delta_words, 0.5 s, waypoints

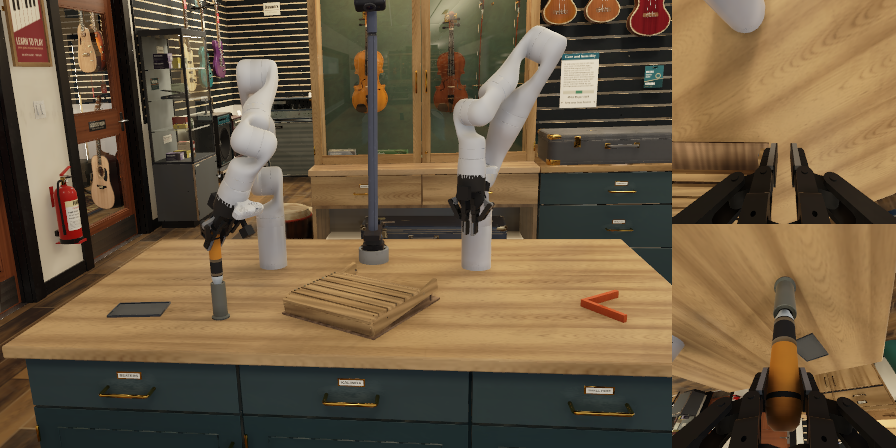R -328 419 1558, -43 84 34, -61 1 -79, 31. L 352 438 1673, -1 100 0, 79 1 -61, 14. Camera 633, -1 24 97, 100 4 0

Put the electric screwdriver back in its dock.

R down 5 tipaway 0 close 10 L right 0
